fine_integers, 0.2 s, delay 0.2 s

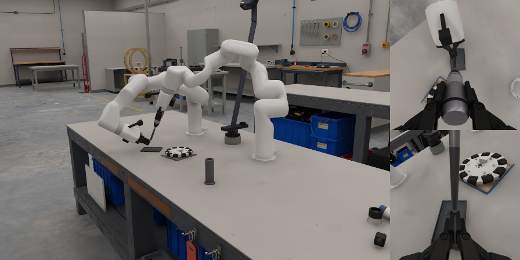R 510 -158 824, -79 31 -52, 52 80 -31, 2. L 460 -64 987, 13 -44 -89, -69 -68 23, 34. Camera 1299 1582 1344, -53 -82 -24, -84 55 -2
51009,-15831,82439,-7684,-19720,-58,185,46025,-6365,98734,25517,-9969,4105,3373

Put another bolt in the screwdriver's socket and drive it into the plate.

50873,-15599,82904,-7670,-19716,-49,0,46017,-6338,98837,25503,-9965,4121,48
